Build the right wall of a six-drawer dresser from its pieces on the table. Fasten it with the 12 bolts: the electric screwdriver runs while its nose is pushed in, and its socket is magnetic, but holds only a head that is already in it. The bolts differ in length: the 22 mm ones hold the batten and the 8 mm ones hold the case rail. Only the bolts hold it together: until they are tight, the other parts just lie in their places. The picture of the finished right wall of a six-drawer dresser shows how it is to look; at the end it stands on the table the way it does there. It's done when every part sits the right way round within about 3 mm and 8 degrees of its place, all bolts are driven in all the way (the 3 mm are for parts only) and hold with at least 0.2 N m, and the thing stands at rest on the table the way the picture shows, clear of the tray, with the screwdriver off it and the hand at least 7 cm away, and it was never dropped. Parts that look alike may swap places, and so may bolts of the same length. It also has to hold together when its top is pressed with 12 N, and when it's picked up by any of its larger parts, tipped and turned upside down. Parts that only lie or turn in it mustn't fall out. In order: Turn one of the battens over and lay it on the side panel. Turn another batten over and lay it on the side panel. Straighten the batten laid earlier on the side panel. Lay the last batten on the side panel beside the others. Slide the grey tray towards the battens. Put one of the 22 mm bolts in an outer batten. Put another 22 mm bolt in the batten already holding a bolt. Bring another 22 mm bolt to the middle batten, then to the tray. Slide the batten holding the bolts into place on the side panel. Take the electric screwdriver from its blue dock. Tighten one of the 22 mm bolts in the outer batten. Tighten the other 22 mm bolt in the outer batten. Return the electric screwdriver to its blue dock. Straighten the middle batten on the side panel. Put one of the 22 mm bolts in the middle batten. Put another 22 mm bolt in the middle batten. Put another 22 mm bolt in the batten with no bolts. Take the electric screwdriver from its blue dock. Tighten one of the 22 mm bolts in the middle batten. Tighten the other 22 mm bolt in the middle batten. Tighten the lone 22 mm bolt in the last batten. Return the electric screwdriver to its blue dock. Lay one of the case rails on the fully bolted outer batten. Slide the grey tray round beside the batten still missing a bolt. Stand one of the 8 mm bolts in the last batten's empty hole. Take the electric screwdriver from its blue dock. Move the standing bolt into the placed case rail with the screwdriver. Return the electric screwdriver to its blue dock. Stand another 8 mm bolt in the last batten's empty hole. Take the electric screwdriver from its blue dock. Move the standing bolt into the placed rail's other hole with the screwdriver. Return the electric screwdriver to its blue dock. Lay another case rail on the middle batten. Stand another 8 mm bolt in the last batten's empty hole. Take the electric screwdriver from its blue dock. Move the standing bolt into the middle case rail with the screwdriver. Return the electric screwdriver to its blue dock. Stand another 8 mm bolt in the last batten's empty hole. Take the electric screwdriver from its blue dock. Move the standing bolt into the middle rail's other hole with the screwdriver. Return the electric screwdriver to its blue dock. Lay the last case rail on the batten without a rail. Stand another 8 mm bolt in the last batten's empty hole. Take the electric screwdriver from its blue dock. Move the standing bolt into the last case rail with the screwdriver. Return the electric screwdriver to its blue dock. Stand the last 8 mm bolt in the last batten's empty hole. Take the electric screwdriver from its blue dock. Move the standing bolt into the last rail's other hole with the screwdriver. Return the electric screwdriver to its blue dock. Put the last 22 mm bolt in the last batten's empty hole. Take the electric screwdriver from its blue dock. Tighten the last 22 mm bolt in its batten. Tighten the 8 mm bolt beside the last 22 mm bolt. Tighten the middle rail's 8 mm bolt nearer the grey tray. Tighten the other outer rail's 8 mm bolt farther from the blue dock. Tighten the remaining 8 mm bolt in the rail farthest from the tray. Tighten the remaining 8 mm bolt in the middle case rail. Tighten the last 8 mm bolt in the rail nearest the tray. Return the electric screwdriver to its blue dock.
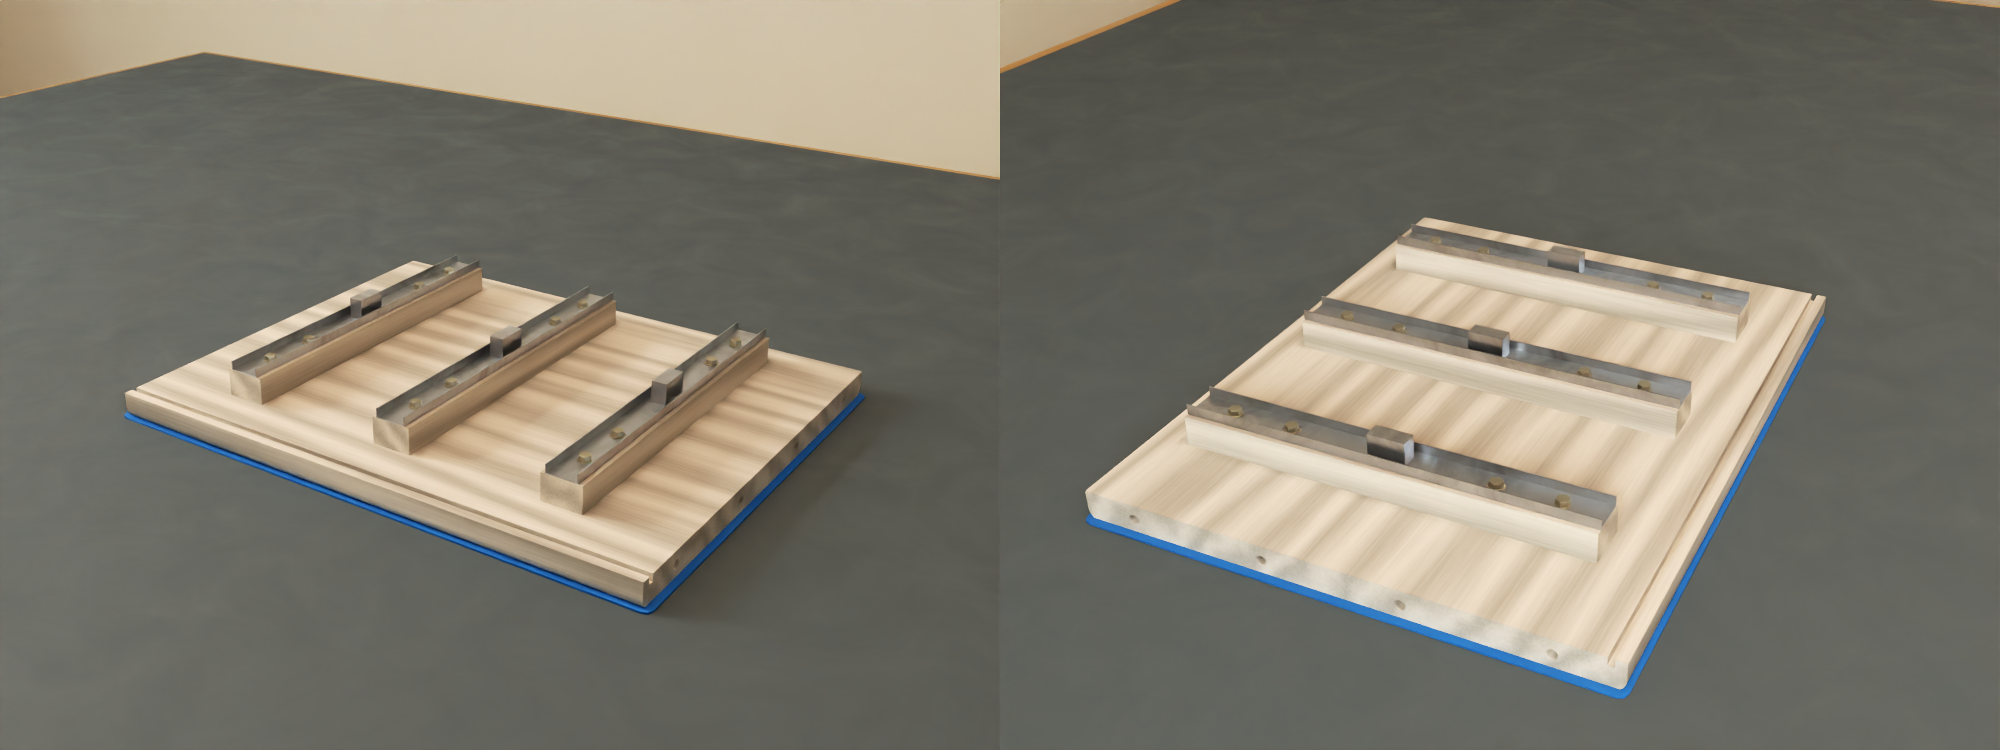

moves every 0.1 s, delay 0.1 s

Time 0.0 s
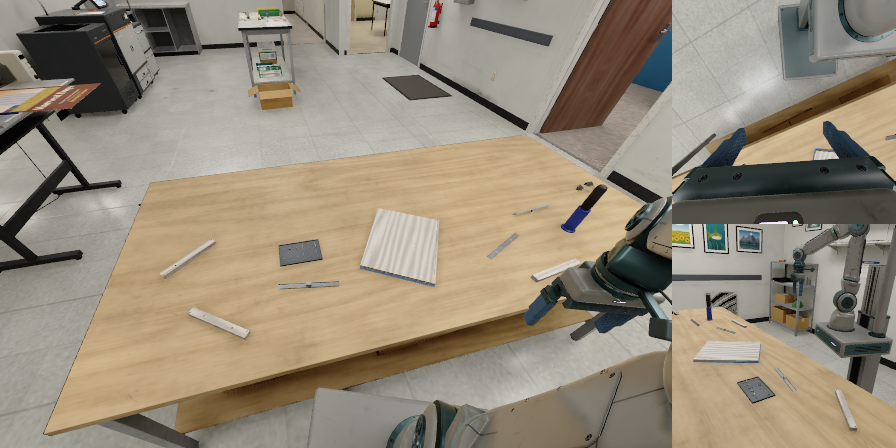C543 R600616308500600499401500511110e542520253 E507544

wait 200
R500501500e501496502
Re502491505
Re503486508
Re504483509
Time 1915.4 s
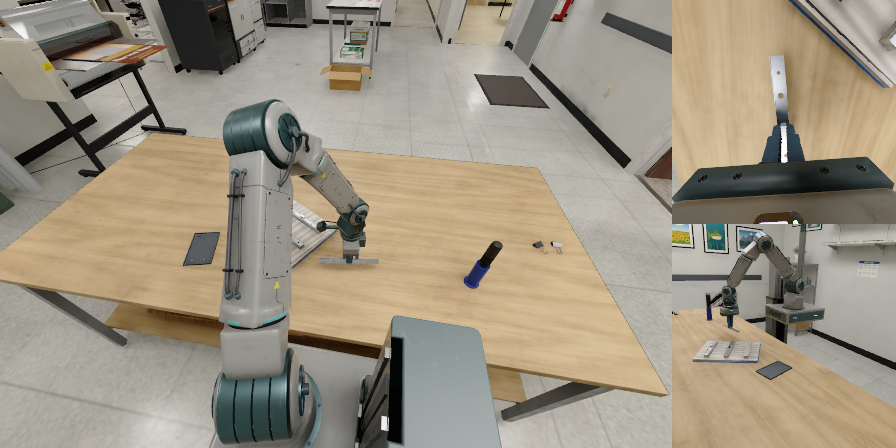C546 R504682383500600500506500600006e467552346 E420547

R446497509500514500500
R446496510500514500500
R446495510500514501500
R446495510500514501500
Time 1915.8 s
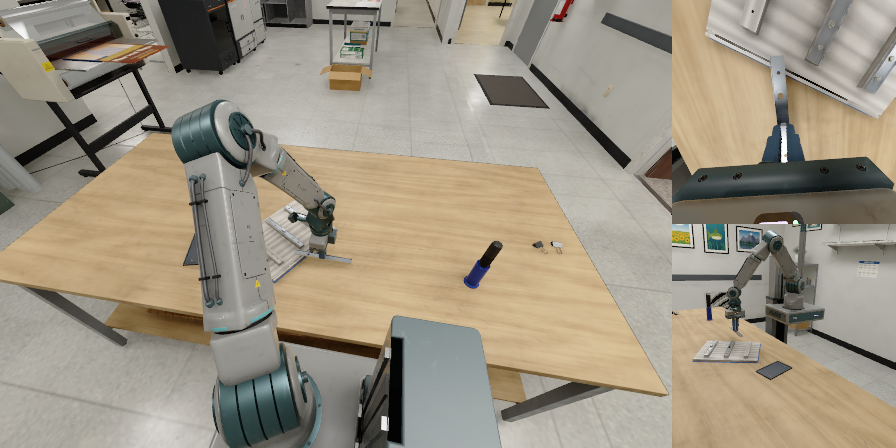C546 R482681386500600500525501597006e450553342 E420547

R447496510500514500500
R446497511500514500500
R446498512500514500500
R447498512500514500500
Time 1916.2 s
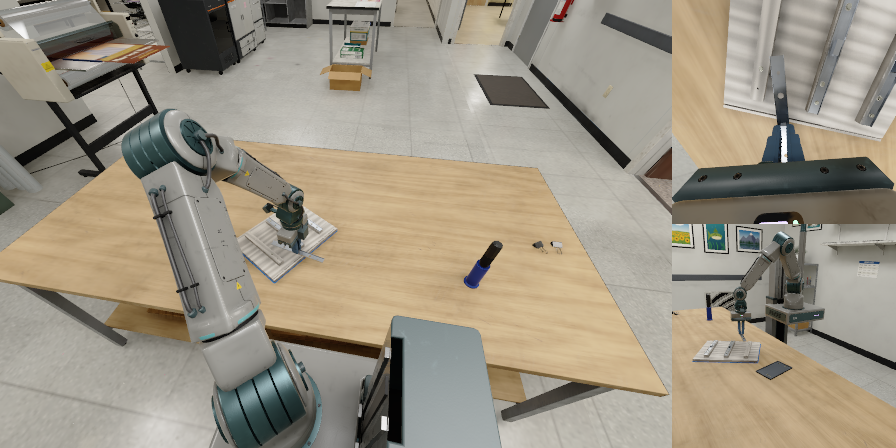C546 R460679390500600499544501590006e434555338 E420547

R447496511500514500500
R449497510501514500500
R452498511501513500500
R461502509500511500500
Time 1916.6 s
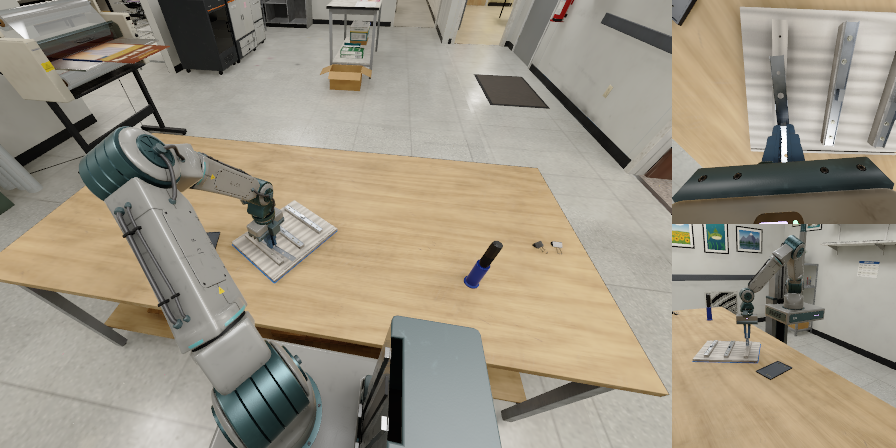C546 R439678395500600500561500579006e420560333 E420547

R471505507500508501500
R483507504
R492507501500502500500
hold
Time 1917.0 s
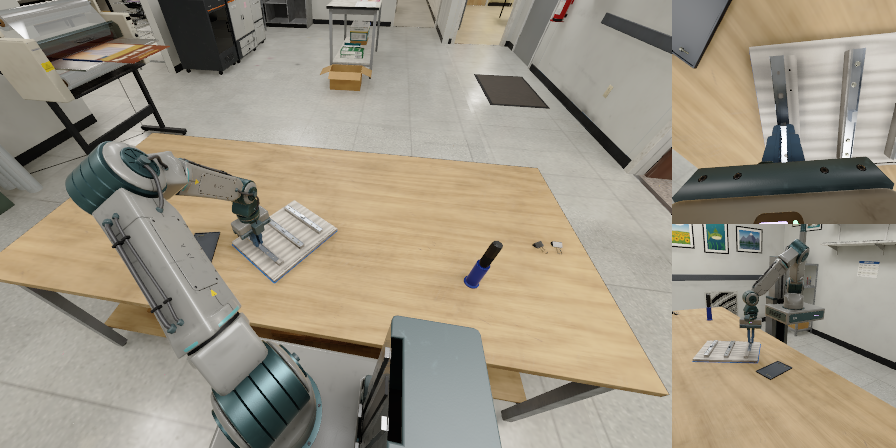C546 R431681396500600500567501575006e416564332 E420547

R500502500
hold
hold
hold
hold
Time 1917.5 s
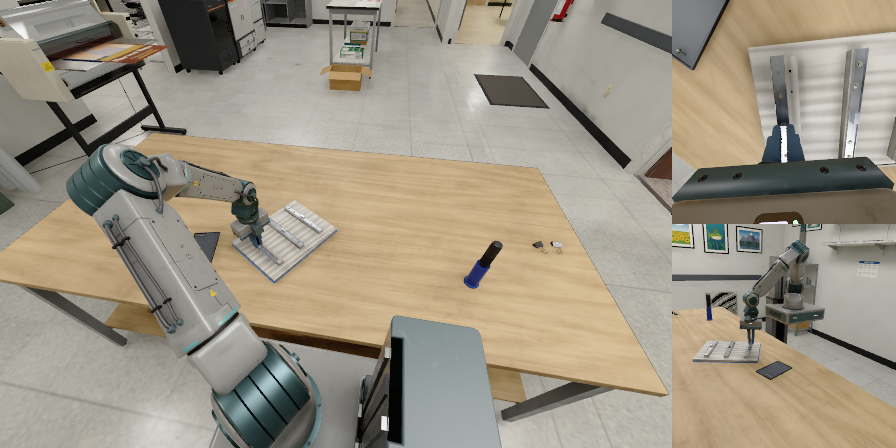C546 R431681396500600499567500574006e415565332 E420547

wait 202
R501500501
R502501503
R503502504
R503503504
R503503503500500501500
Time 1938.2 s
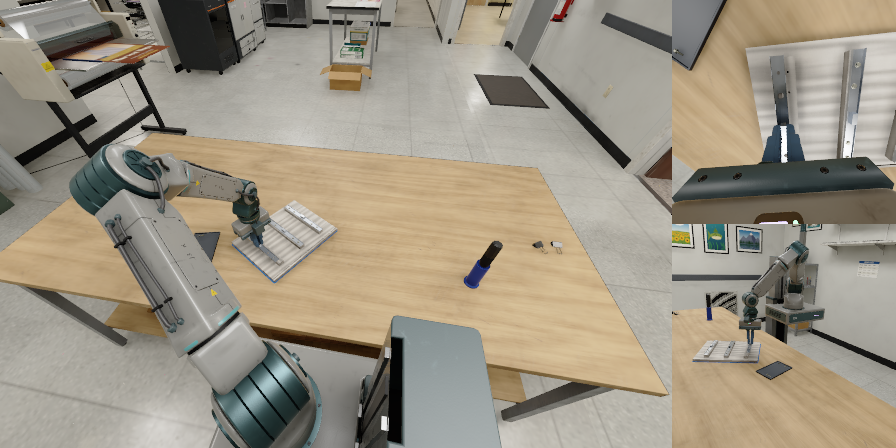C546 R432682398500600499567500574006e416566333 E420547

R504503503
R504503504
R503503504
R501504502501500500500
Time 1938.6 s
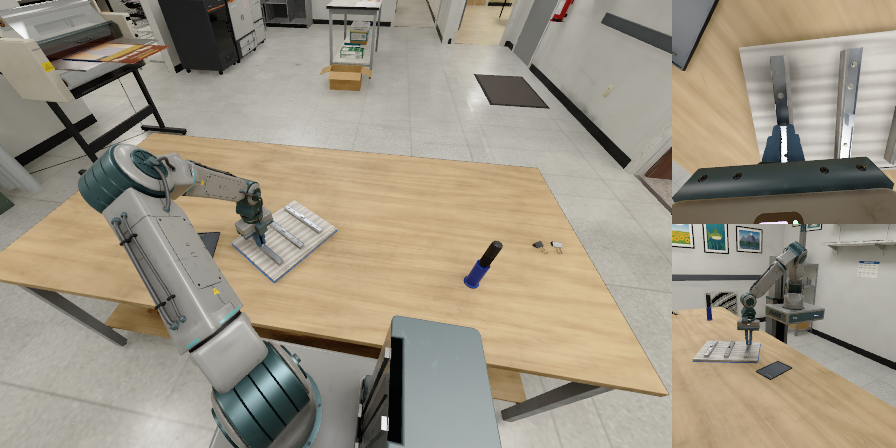C546 R433683399499600499567501574006e417567335 E420547

R501504501
R500504500
R500503500
R500503500
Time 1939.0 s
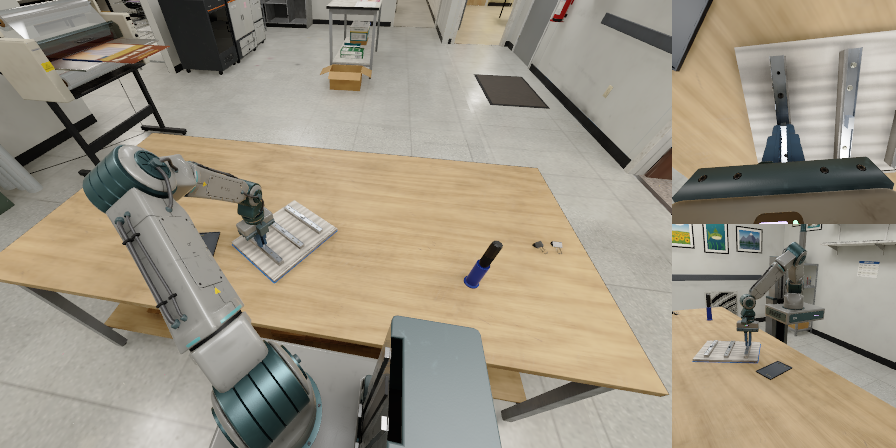C546 R433685399499600500567501574006e417567336 E420547

hold
R500502500
hold
R500500500
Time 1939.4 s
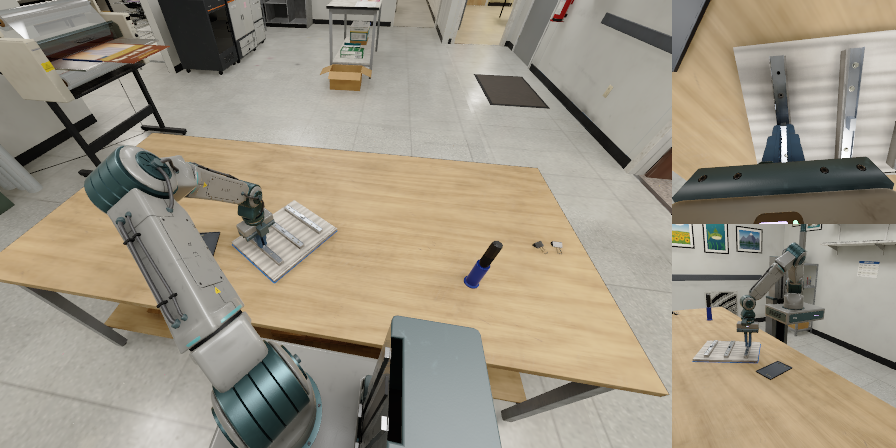C546 R433685400499600500567500574006e417568336 E420547

hold
hold
hold
hold
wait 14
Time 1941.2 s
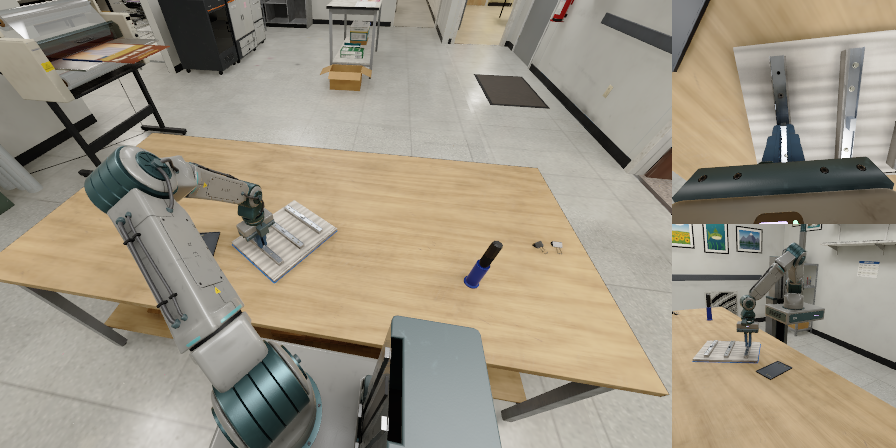C546 R433685400499600500567500574006e417568336 E420547

hold
hold
hold
hold
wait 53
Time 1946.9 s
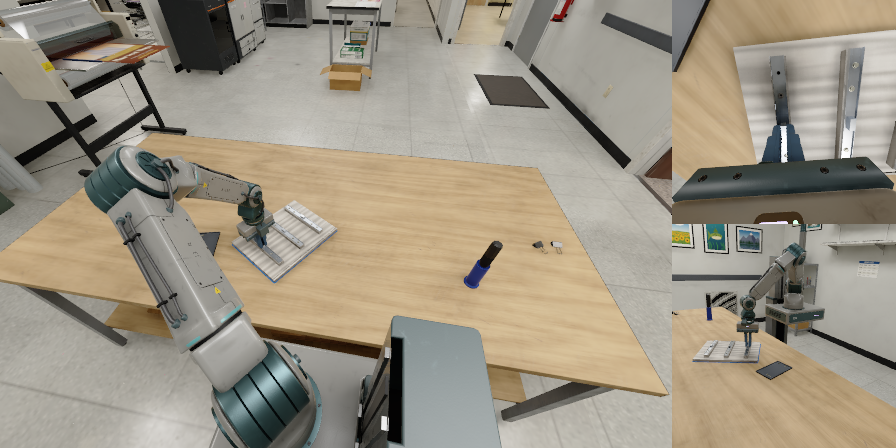C546 R433685400499600500567500574006e417568336 E420547

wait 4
R500501500
hold
R500502501
hold
R500501500
R501500499
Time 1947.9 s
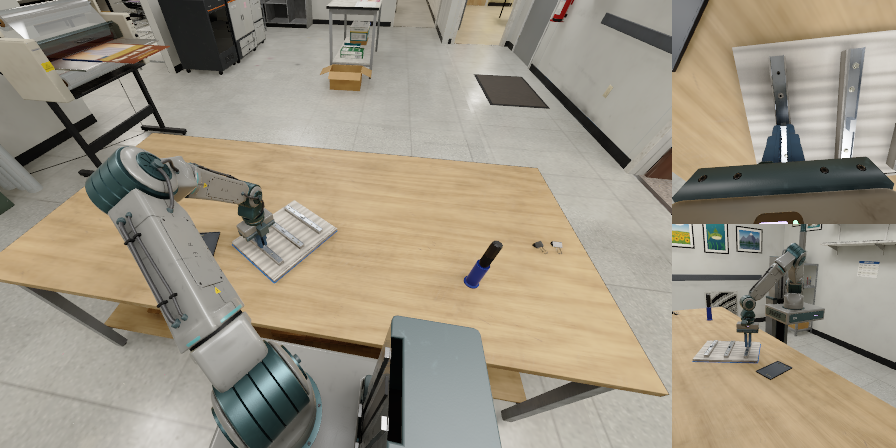C546 R433686400499600500567500574006e417568336 E420547

R502500498
R501501499
R500501500
R500502501
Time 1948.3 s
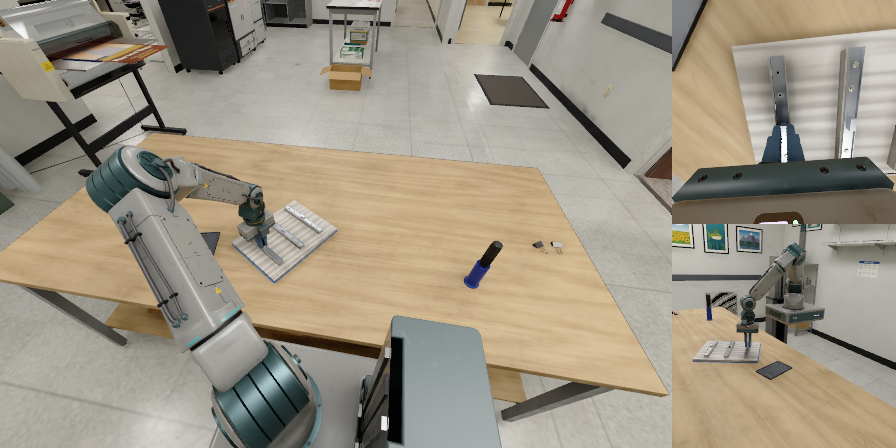C546 R434686400499600500567500574006e417568336 E420547

R499502501
hold
R500501500
R501501499
R501501498
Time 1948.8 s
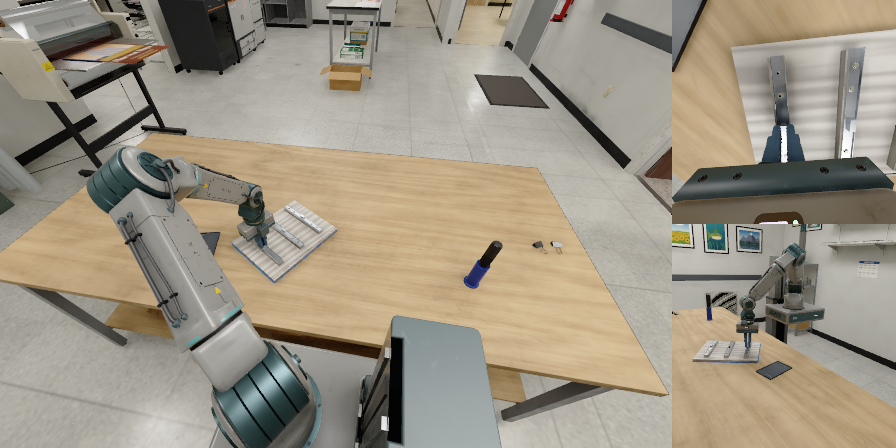C546 R434686400499600500567500574006e417568337 E420547

hold
R500501499
R499501499
R498501499
hold
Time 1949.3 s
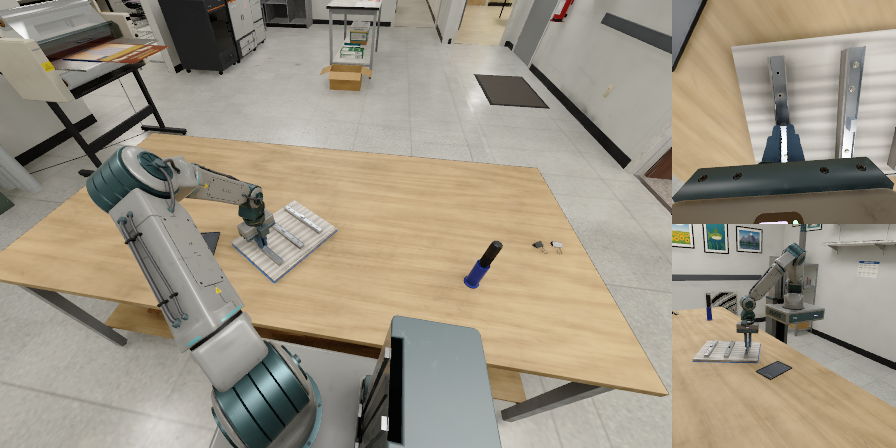C546 R433686400499600501567500574006e417568336 E420547

R499502499
R500502498
R501501498
hold
R500502499
hold
R500501500
